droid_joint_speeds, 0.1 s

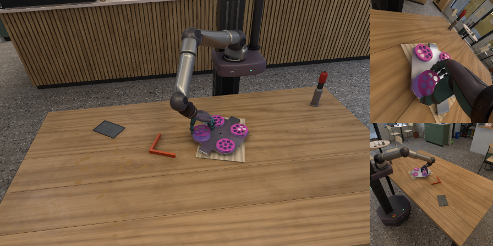R joints 54 73 40 56 -15 89 -134, 499 -263 67, -2 0 -100, -34 94 1, 80, tips 15 -1 124, 21 93 126, 4 95 125, -13 90 121, -28 90 109. Torso joints 670. Base. Camera 1454 -401 877, -78 5 -62, 10 99 -4

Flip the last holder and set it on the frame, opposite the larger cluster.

[0.02, -0.01, 0.00, 0.02, 0.00, -0.01, -0.01, 0.32, 0.000, 0.000, 0.000, 0.000, 0.000, 0.000, 0.000, 0.000, 0.000, 0.000, 0.000, 0.000, 0.000, 0.000, 0.000, 0.000, 0.000, 0.000, 0.00]
